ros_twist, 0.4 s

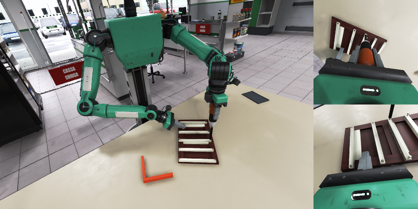R 533 67 22, 43 73 -53, 86 -50 0, 0. L 691 136 192, 0 -1 -100, 95 -30 0, 36. Base. Camera 1122 -288 643, -79 28 -55, 40 91 -11

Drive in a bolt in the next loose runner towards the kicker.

right_twist: {linear: {x: 0.000, y: 0.000, z: 0.000}, angular: {x: 0.00, y: 0.00, z: 0.00}}
right_gripper: {position: 0.000}
left_twist: {linear: {x: 0.002, y: 0.000, z: -0.004}, angular: {x: 0.00, y: 0.00, z: 0.00}}
left_gripper: {position: 0.026}
cmd_vel: {linear: {x: 0.000, y: 0.000}, angular: {z: 0.000}}
